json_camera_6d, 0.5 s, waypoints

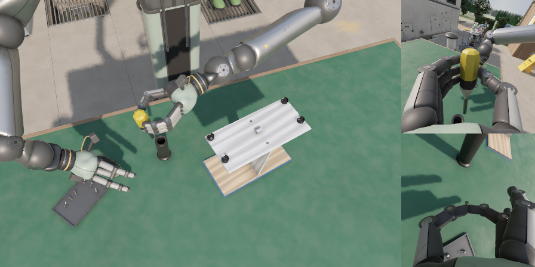R -252 109 876, 71 23 66, 55 40 -73, 0, tips 0 -9 128, 23 78 145, 0 5 130, -23 80 145. L -140 -37 714, -80 57 -18, -60 -76 24, 27, tips 0 24 144, 23 -20 146, 0 -20 146, -23 -20 147. Base. Camera 1634, 2 -49 -87
{"right": {"position": [-0.252, 0.109, 0.876], "rotation": [0.438, -0.885, -0.159, 0.549, 0.404, -0.732], "gripper": 0.000, "thumb": [0.000, -0.009, 0.128], "index": [0.023, 0.078, 0.145], "middle": [0.000, 0.005, 0.130], "ring": [-0.023, 0.080, 0.145]}, "left": {"position": [-0.140, -0.037, 0.714], "rotation": [0.001, -0.300, -0.954, -0.598, -0.765, 0.240], "gripper": 0.027, "thumb": [0.000, 0.024, 0.144], "index": [0.023, -0.020, 0.146], "middle": [0.000, -0.020, 0.146], "ring": [-0.023, -0.020, 0.147]}, "base": [0.000, 0.000, 0.000]}

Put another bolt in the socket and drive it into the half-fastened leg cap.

{"right": {"position": [-0.201, 0.057, 0.881], "rotation": [0.288, -0.705, -0.648, 0.109, 0.697, -0.709], "gripper": 0.000, "thumb": [0.000, -0.004, 0.124], "index": [0.023, 0.078, 0.145], "middle": [0.000, 0.000, 0.128], "ring": [-0.023, 0.080, 0.145]}, "left": {"position": [-0.140, -0.037, 0.714], "rotation": [0.002, -0.300, -0.954, -0.598, -0.765, 0.239], "gripper": 0.012, "thumb": [0.000, 0.000, 0.135], "index": [0.023, -0.006, 0.141], "middle": [0.000, -0.006, 0.141], "ring": [-0.023, -0.005, 0.142]}, "base": [0.000, 0.000, 0.000]}
